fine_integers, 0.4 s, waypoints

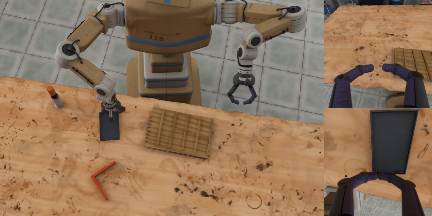R 397 -280 36, -3 5 -100, 0 -100 -5, 0, tips 0 -8 129, 0 6 130. L 458 297 233, 74 -6 -67, -9 -100 0, 17, tips 0 17 130, 0 -16 130. Base. Camera 1052 -116 1742, -37 4 -93, 5 100 2
39750,-28025,3585,-30930,-17,431,0,0,-795,12946,0,584,12992,45794,29746,23279,28361,-1275,12668,1658,0,1691,13028,0,-1627,13009,0,0,0

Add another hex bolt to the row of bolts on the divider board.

39993,-21156,3626,-28449,9728,950,0,0,-701,12919,0,341,12861,45802,29733,23267,28354,-1270,12661,1663,0,1704,13031,0,-1575,13002,1,-2,-1
